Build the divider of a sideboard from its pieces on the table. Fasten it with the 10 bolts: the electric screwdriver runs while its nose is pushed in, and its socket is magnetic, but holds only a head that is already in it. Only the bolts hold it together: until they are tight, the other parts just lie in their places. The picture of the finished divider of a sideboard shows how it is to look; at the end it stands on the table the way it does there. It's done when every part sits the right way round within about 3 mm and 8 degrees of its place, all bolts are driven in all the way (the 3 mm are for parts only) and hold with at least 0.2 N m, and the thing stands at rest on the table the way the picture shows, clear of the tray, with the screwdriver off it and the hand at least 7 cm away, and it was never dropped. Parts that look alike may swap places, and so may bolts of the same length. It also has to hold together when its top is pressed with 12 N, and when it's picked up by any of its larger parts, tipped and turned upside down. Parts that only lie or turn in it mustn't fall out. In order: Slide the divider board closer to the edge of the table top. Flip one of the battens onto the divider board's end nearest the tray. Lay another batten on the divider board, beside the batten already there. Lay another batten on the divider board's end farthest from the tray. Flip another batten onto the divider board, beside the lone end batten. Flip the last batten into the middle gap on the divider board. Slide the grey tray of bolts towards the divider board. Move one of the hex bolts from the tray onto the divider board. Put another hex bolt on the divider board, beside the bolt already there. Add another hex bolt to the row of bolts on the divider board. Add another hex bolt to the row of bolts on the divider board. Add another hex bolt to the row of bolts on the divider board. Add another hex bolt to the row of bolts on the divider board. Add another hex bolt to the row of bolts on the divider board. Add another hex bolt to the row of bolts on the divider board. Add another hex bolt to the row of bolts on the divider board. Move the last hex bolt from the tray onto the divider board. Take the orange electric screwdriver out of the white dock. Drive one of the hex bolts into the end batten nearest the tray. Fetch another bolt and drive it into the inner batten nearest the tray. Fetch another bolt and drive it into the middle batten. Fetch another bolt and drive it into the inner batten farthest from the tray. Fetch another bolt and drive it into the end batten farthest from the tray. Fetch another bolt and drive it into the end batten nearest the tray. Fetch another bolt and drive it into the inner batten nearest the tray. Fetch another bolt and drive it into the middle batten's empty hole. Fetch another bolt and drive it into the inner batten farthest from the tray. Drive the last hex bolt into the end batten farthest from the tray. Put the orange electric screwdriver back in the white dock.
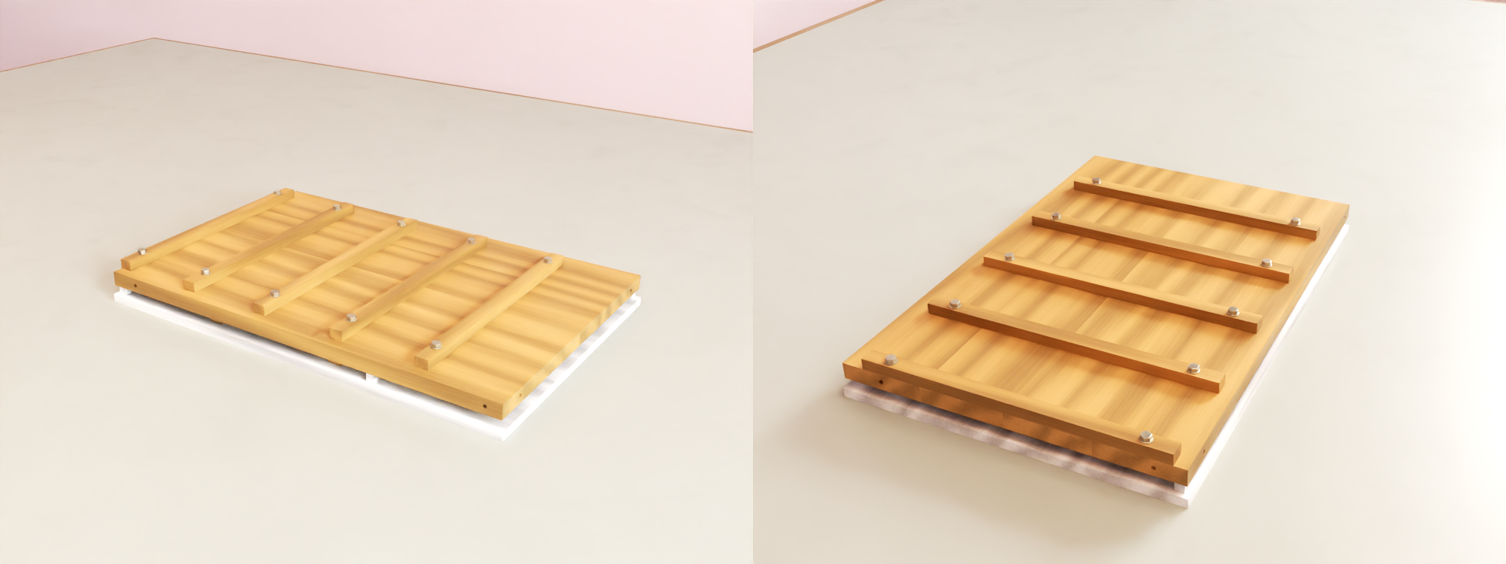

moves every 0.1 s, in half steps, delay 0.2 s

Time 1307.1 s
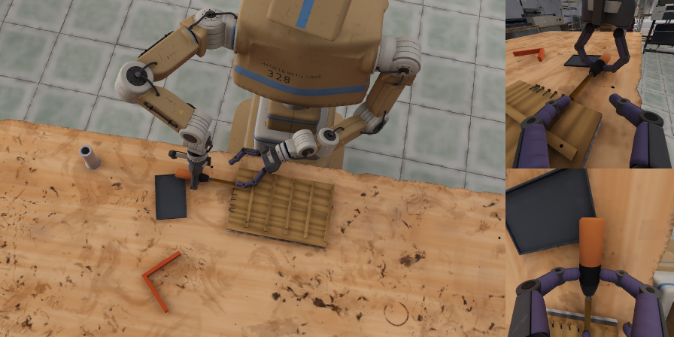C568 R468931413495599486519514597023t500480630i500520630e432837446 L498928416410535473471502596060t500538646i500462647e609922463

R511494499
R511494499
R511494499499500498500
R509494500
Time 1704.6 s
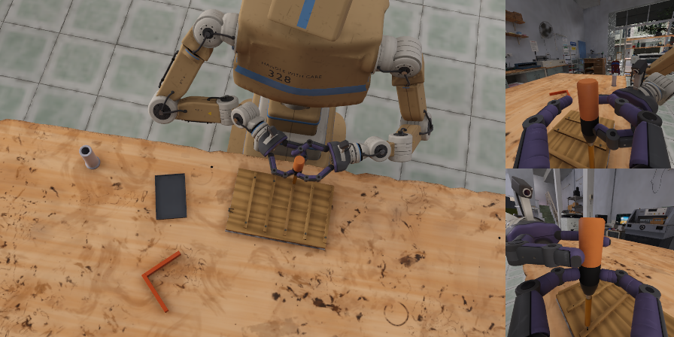C568 R545894405567505426426500433023t500480629i500519630e443902463 L543885406402500480480501598053t500535646i500465647e643916452

hold
hold
hold
hold
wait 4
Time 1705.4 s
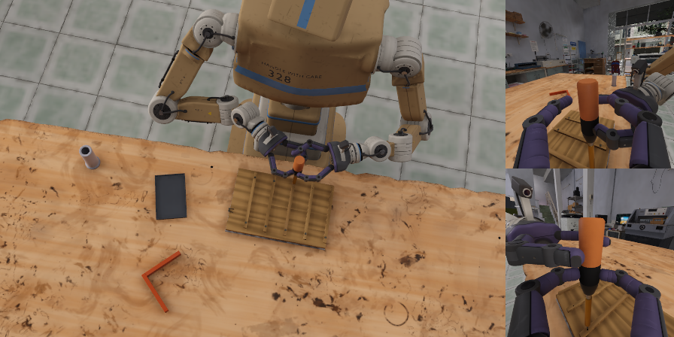C568 R545894405567505426426500433023t500480629i500519630e443902463 L543885406402500480480501598053t500535646i500465647e643916452

hold
hold
hold
hold
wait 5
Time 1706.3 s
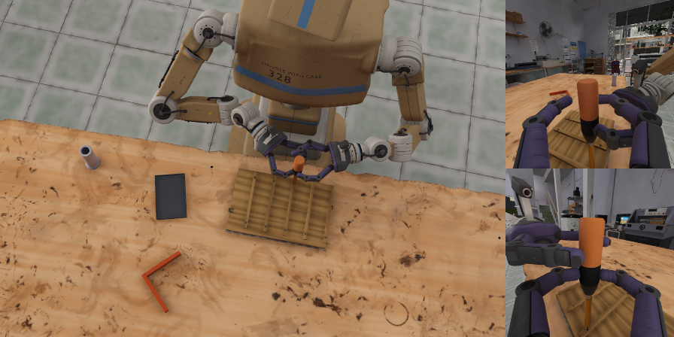C568 R545894405567505426426500433023t500480629i500519630e443902463 L543885406402500480480501598053t500535646i500465647e643916452

hold
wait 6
R501498502t500515491i500477487
R499500503t500516490i500476486
R499502503t500518489i500474485
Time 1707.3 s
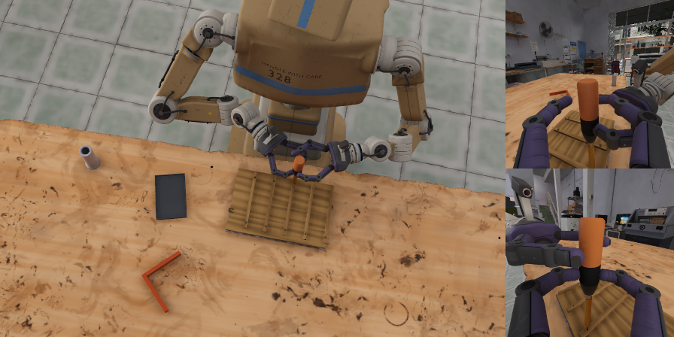C568 R545894405567505426426500433023t500480629i500519630e443902463 L543885406402500480480501598053t500535646i500465647e643916452

R499502503
R499502503
hold
R501500502
